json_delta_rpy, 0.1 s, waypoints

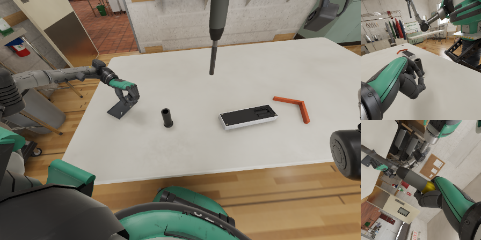R 455 112 473, 58 80 -17, -82 57 -7, 0, tips 35 64 103, 20 36 70, 6 35 69, -9 32 63, -22 32 59. L 403 368 103, -42 -44 -79, -21 90 -39, 0, tips 18 -39 106, 19 -52 108, 7 -44 70, -10 -41 63, -21 -40 57. Base. Head 20 46. Camera 143 28 493, 53 24 -81, 34 -94 -5

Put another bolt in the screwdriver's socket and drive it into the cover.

{"right": {"position": {"x": -6.3, "y": 9.1, "z": 34.9}, "rotation": {"roll": 2.1, "pitch": 1.2, "yaw": 0.4}, "thumb": {"thumb_x": -2.1, "thumb_y": 5.1, "thumb_z": -3.0}, "index": {"index_x": 2.1, "index_y": 7.7, "index_z": -14.7}, "middle": {"middle_x": 0.5, "middle_y": 10.2, "middle_z": -11.7}, "ring": {"ring_x": -1.3, "ring_y": 12.1, "ring_z": -8.8}, "little": {"little_x": 0.4, "little_y": 6.9, "little_z": -11.0}}, "left": {"position": {"x": 0.5, "y": -44.2, "z": 22.4}, "rotation": {"roll": -6.0, "pitch": 9.7, "yaw": 6.0}, "thumb": {"thumb_x": 0.0, "thumb_y": -1.4, "thumb_z": -0.3}, "index": {"index_x": 0.1, "index_y": 1.0, "index_z": -0.4}, "middle": {"middle_x": -0.1, "middle_y": 0.0, "middle_z": -0.1}, "ring": {"ring_x": -0.1, "ring_y": -0.2, "ring_z": -0.1}, "little": {"little_x": 0.7, "little_y": -0.2, "little_z": 0.6}}, "head": {"pan": -0.2, "tilt": 0.1}}
